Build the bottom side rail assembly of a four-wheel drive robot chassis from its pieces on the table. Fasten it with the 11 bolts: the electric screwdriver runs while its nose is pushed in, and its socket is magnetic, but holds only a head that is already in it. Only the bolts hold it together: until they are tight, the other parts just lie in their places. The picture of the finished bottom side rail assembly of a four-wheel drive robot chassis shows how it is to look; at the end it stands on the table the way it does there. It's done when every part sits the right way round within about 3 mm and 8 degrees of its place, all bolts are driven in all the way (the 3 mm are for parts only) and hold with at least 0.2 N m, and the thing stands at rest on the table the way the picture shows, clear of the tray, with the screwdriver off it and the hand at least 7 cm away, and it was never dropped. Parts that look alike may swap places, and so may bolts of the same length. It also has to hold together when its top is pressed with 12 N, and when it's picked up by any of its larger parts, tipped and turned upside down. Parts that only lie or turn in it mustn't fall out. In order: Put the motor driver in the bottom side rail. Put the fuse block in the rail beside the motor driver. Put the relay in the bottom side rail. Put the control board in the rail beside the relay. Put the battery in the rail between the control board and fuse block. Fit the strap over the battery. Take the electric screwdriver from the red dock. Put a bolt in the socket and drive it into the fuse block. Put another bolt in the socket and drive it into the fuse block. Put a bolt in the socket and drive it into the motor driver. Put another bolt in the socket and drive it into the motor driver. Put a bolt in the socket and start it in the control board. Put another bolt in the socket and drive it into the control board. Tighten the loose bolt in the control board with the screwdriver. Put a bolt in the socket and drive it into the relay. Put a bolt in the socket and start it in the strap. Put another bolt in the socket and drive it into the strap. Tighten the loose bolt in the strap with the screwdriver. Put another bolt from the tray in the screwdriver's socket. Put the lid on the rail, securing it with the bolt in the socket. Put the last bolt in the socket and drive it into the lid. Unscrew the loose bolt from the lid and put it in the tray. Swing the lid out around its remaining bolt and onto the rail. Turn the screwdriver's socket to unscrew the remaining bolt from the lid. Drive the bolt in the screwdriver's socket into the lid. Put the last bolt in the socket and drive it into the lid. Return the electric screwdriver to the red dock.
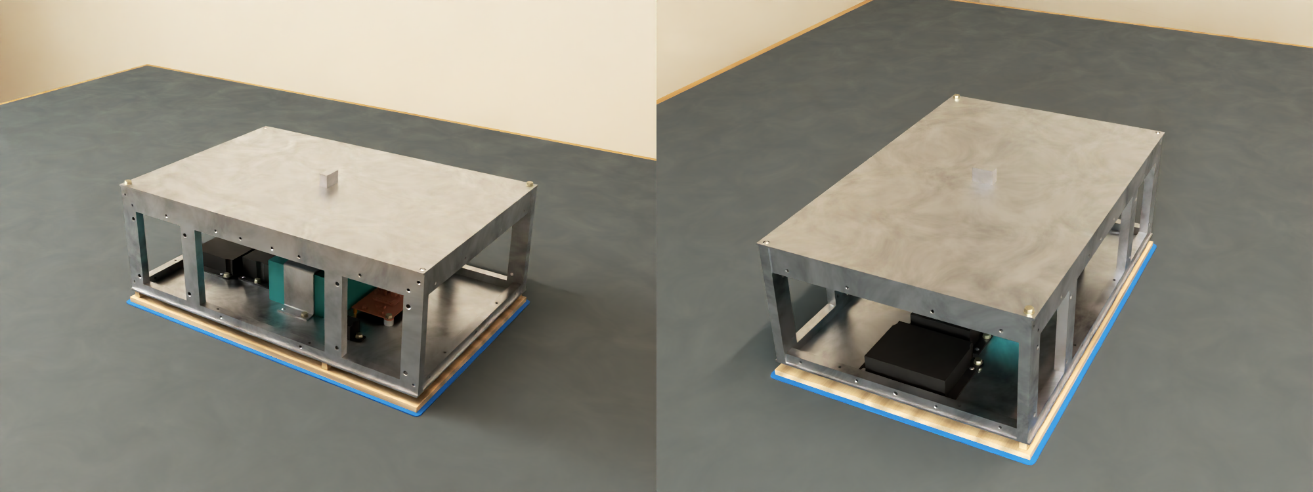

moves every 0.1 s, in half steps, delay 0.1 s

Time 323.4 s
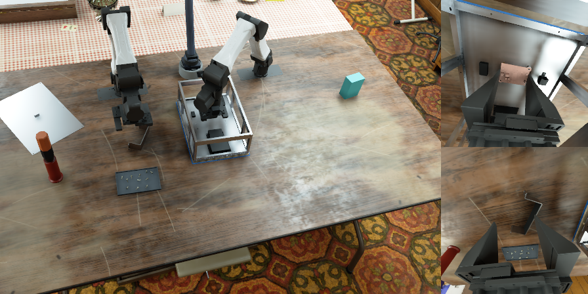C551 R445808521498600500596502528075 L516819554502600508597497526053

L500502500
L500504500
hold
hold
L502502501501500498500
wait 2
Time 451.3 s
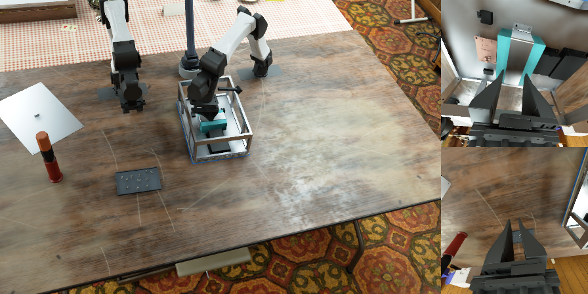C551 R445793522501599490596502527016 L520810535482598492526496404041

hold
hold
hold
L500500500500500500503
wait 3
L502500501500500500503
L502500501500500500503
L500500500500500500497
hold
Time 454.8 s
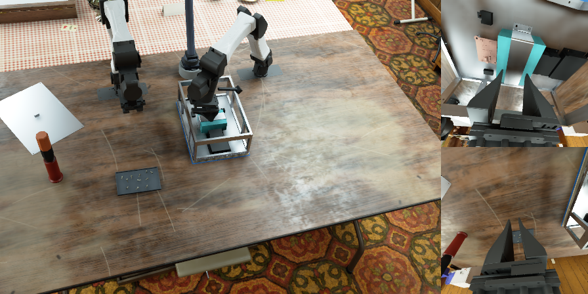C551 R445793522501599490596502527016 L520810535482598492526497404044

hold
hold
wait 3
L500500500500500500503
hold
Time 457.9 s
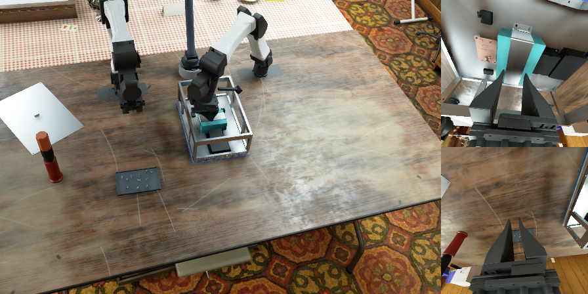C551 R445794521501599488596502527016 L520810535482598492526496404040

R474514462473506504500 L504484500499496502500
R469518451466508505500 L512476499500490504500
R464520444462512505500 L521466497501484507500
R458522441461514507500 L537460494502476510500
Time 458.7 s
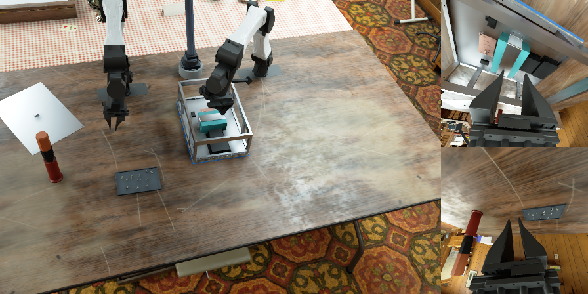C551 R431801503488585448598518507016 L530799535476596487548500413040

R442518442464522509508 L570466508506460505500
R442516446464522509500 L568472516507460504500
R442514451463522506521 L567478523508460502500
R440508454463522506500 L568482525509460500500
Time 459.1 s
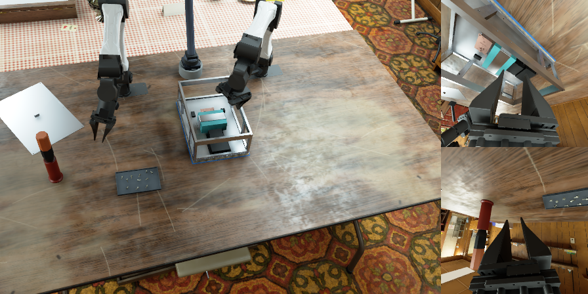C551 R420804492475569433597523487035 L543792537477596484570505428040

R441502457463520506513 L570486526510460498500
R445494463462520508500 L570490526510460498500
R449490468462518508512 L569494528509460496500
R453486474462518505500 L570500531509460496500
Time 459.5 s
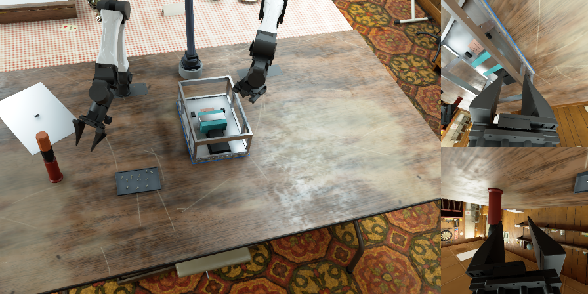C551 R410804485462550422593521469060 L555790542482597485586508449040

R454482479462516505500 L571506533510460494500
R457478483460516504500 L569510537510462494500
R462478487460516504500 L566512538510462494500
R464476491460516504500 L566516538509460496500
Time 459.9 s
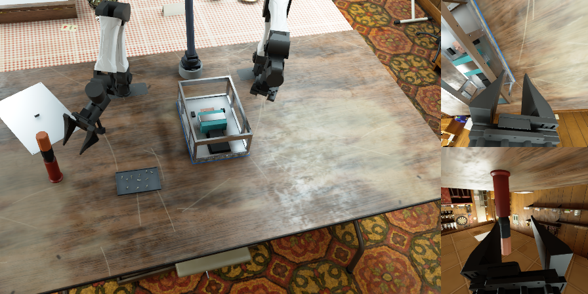C551 R401801481452528417588515455062 L568790548489599487596507473040

R465476494461516503500 L566522538507460495500
R470478496464514500500 L565530540507460495500
R478482500470512498500 L563536543507460495500
R486488502479510498500 L558542545507460495500
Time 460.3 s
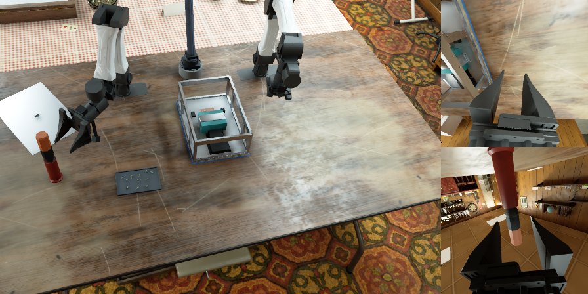C551 R396798480445509417583505445062 L578794555495599490600505496040

R489492504485508499500 L552546544507462495500
L544546542508466493500
R497498501 L533540537508472493500
L523530530507480495500
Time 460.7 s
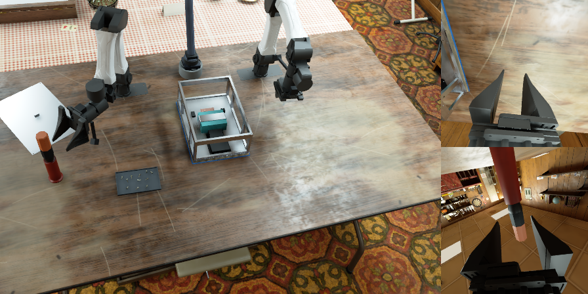C551 R394796480441500420580499441062 L588803564501600495597500522040

L516522522504486496500
L507512513
hold
hold
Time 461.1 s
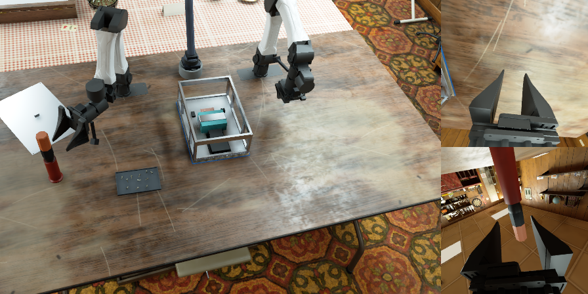C551 R394796480441500420580499441062 L590807567504600498595497530040

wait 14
R496500498
R493498492
R490498484
R487496478
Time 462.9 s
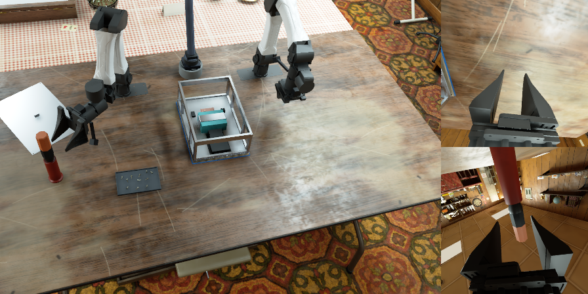C551 R393796480440500420580498440062 L590807567504600498595497530040

R482498469
R480498461500498500500
R478500460
R479500462
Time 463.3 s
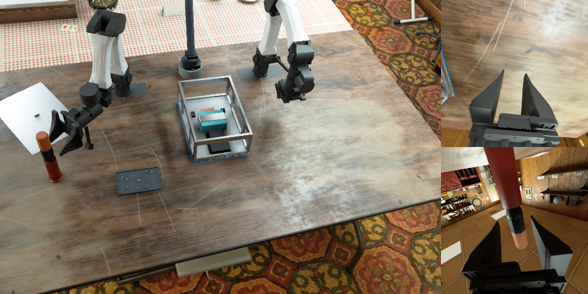C551 R390795474441500420580498441062 L590807567504600498595497530040

R484500470
R488500478
R493500487
hold
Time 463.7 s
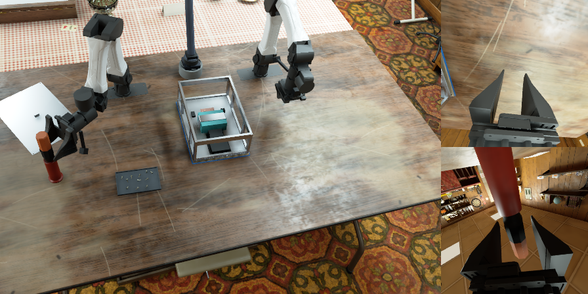C551 R387795468441500419581498441062 L590807567504600498595497530040

hold
R500500500500500500460
R500500500500500500460
R501502498500500500460
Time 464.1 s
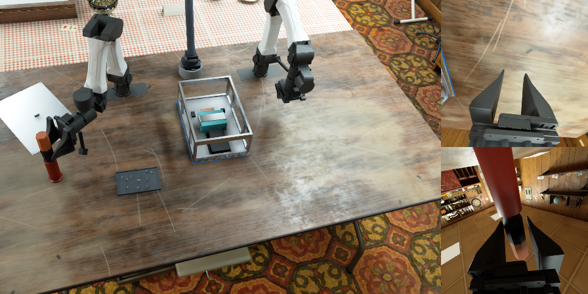C551 R387795468441500420580498441047 L590807567504600498595497530040

R503502499500498500490
R501502498500498500490
R503502499500498500490
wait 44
R501496498 L495496497497502501500
R501490498 L487492495493504501500
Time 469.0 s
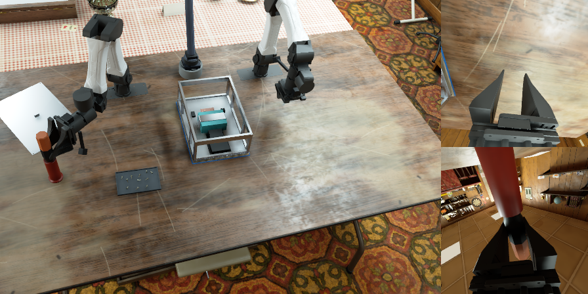C551 R386795468440500420580498440034 L590807567504600498595497530040

R504478497 L474484489487510503500
R504464497497500501500 L463476484482516504500
R502446496493500501500 L450468479479520507500
R502432496490500502500 L441462475475524510500
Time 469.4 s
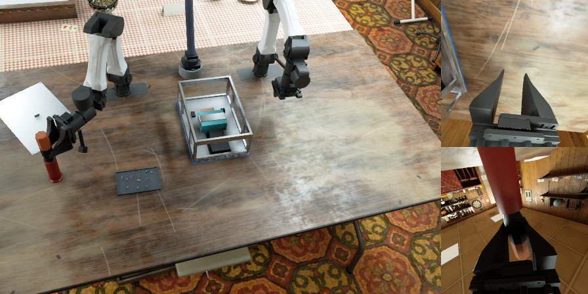C551 R386793468441503420580500440034 L585803566501599489597501523040

R500420496485500504500 L435456474472528511500
R497414492 L433450473471528512500
R497412492483500503500 L435446474471528512500
R499406493480500504500 L435442474471528512500
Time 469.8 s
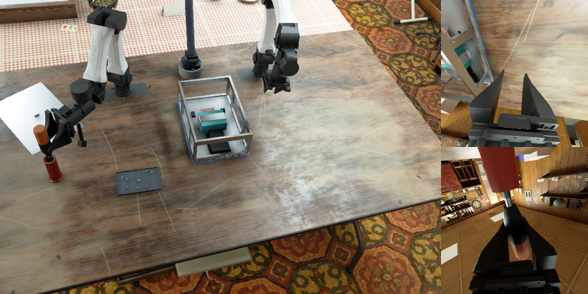C551 R386785468441504420580500441034 L573796561491596473599510505040

R499404493 L436440477472528511500
R496402494480500504500 L433438477472528511500
R501404494480500504500 L434436480471528512500
R505408494479498505500 L434436480471528512503
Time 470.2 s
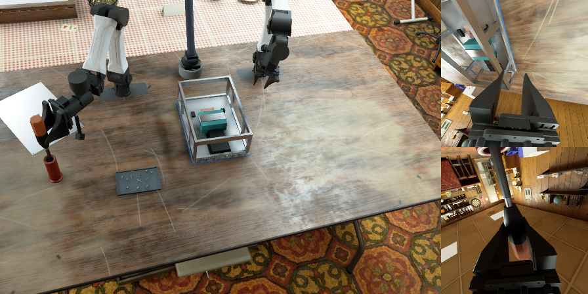C551 R387775468441502419581499441034 L562785557479588459597516484040

R513416497480492504500 L434434480472528511500
R522426500480486504500 L431432481470528510500
R541434503481476502500 L429432485470526512500
R555442506481470502500 L428434488470526512505
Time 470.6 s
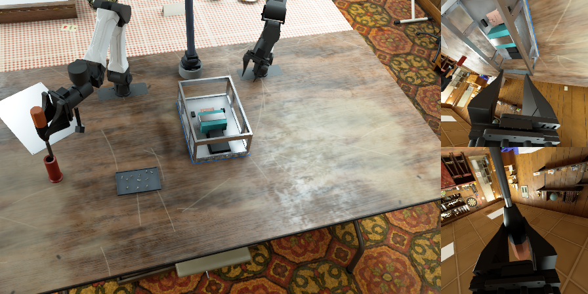C551 R389767469445500416584498445034 L550774553464578448591518464043

R573446510481464502500 L423434488468524511500
R584448515481460502500 L418430490467524512500
R590446521481458502500 L417428492467522512500
R594444523481458502500 L417428496469522513500
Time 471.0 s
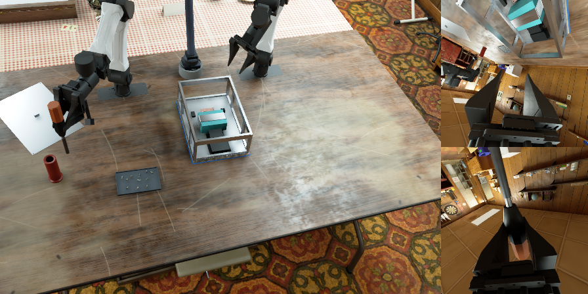C551 R403764472467499406594496467034 L536762551450563441583515446048

R599442530483458503500 L416432498469522513500
R605442537483460503500 L415434500470524514506
R605444541483460503500 L419436504470526514500
R602446542483458503500 L427438508471528512497
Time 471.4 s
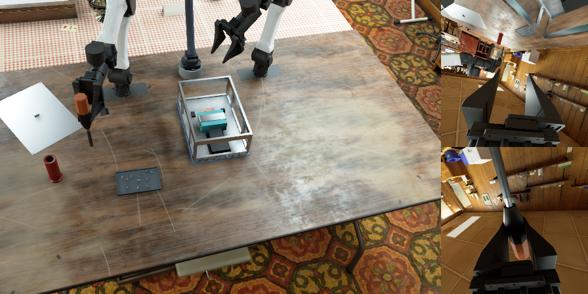C551 R421761479493498400600496493034 L520751550436546439572509431054

R601448544482458504500 L436448511475526510500
R599450548482458504500 L446456509479524507500
R597452551483460503500 L462468508484520505500
R597452556484460501500 L474476507489514504500
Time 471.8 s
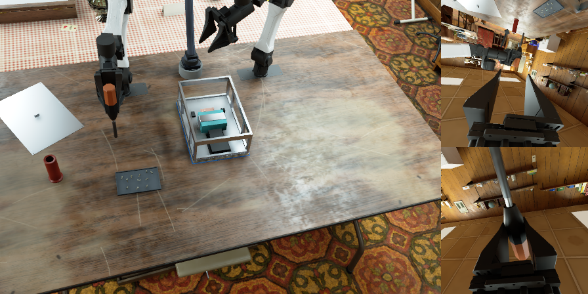C551 R440759488521498402598498521034 L509742551424533444560502420051

R596456559484460501500 L486484506495508502500
R592460562484458501500
R587462566484458501500
R584462569485460499500
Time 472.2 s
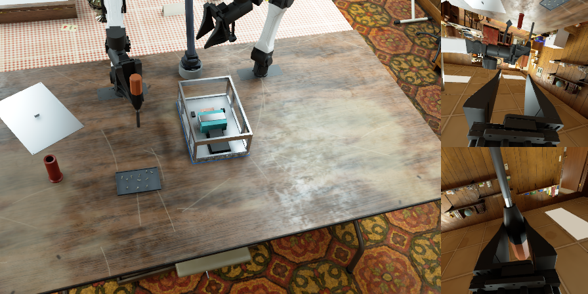C551 R458758500547499411589500547034 L507740552421530447556500417051

R581462570486460497500
R578464571486458497500
R573466573487458495500
R568470574486460493500
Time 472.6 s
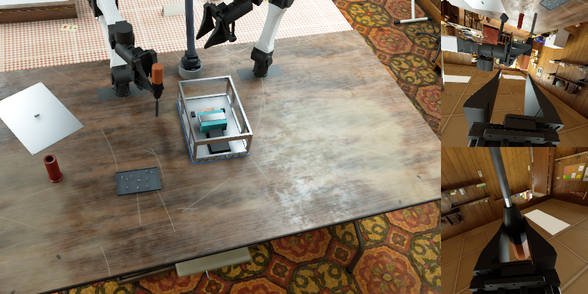C551 R471758512566500425575501566034 L507740552421530447556500417051

R568470574487460491500
R569470573488460492500
R568466574489460490500
R563464574488460487500
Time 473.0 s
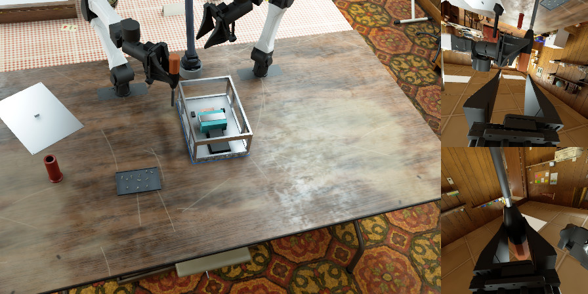C551 R485759528585501448552501585034 L507740552421530447556500417051

R558462572489462486500
R550460565491466487500
R539458551491474487500
R527458536489484486500
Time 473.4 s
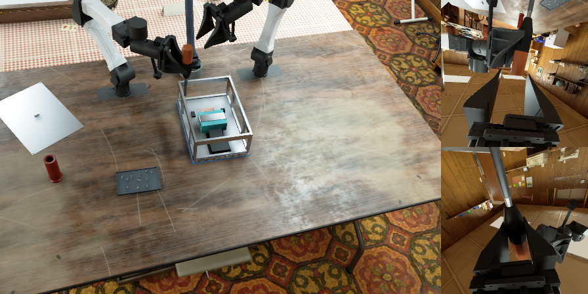C551 R495759541595500470530499595034 L507740552421530447556500417051

R515458519488492487500
R508460506488496487500
hold
hold
hold
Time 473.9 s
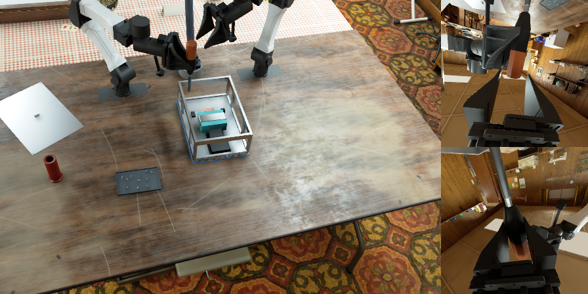C551 R497759545597500475525498597034 L507740552421530447556500417051

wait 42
L496502498
L493504496
L485508490
L479510485
L471514478
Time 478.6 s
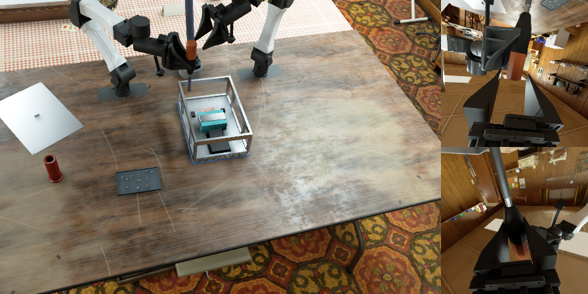C551 R497759545597500475525498597034 L505741551421530447555500417051

L467516477
L467516477
L471512478
L478510482
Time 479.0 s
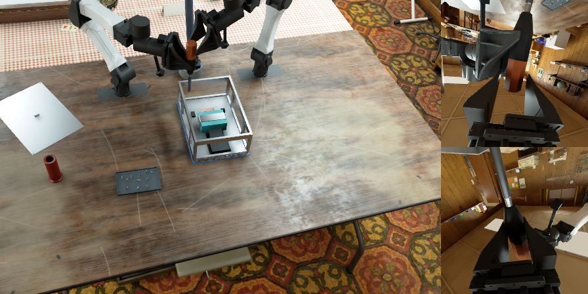C551 R497759545597500475525498597034 L499744546421530447555499417051

L484508487
L490504493
hold
L496500498
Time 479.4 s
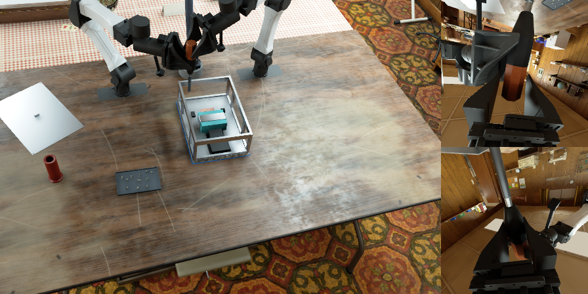C551 R497759545597500475525498597034 L497746544421530447555499417051

L498498499500500500460
L498498499500500500460
L500498500500500500460
L501500498500500500490
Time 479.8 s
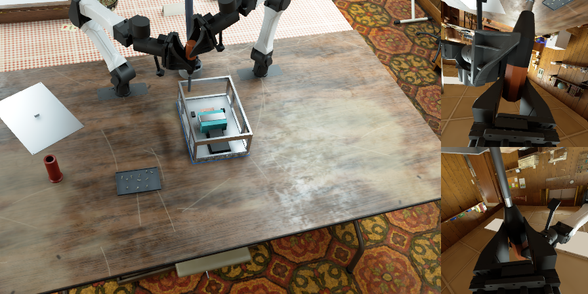C551 R497759545597500475525498597034 L496746544421530447555500417034

L501500498500500500490
L500500500500500500490
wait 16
R502466496490500488500 L498496499499500502500
R501474498493500492500 L495486497496500504500
R498484499496500496500 L494478495493502505500
R498492499497500496500 L495470493489502508500
R500498500500500500500 L494464495488502510500
hold
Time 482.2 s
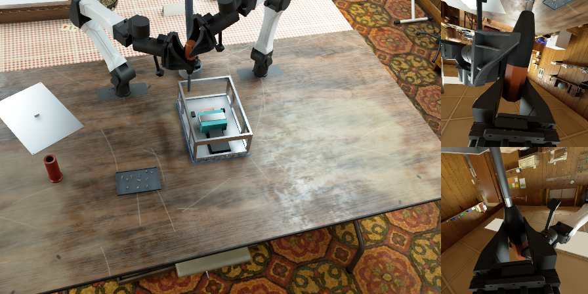C551 R497759545597500475525498597034 L496746544420530448555500416034

R502498501501500498516
R500498500
hold
hold
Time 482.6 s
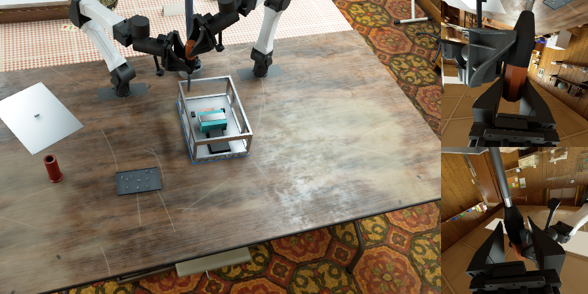C551 R497758545597500475525498597050 L496745544420530448555500416034

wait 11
R495500502
R485500504
R475498505500500500500
R465498507
R457500510
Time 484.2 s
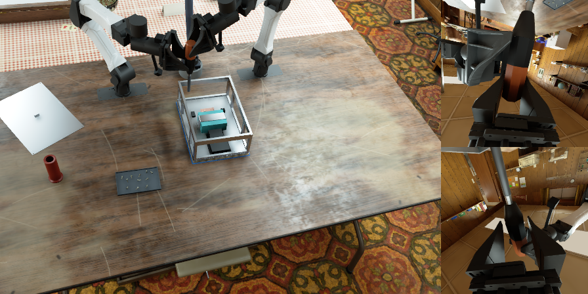C551 R495758545597499475525498597050 L496745544420530448555500416034

R453502512
R455502513
R463502511500502500500
R474502507
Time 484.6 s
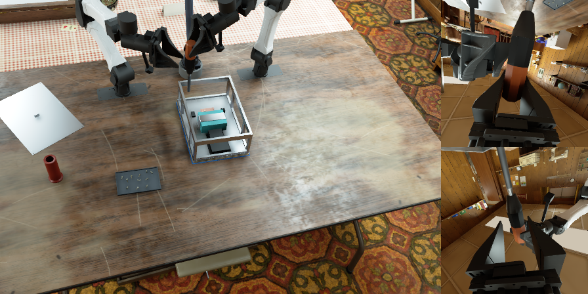C551 R486757547597498474526499597050 L496745544420530448555500416034

R484502505502500501500
hold
hold
hold
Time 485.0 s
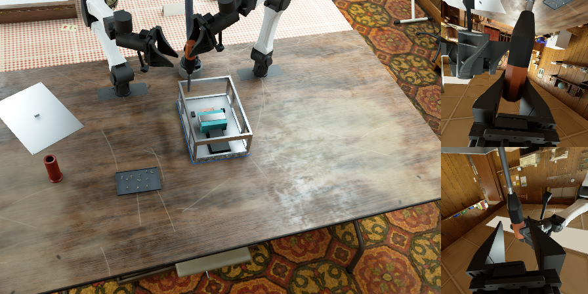C551 R482758548596499473526499596050 L496745544420530448555500416034

hold
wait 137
R498500499
R497502496502502501500
R496502489508506502500
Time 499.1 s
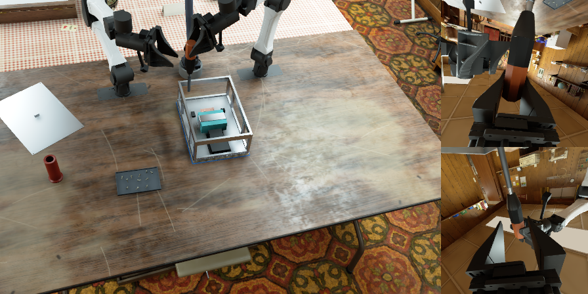C551 R482758548596499474526499596050 L496745544420530448555500416034

R496504480513510505500
R496506469520514505500
R495508457524520505500
R494512450530522506500
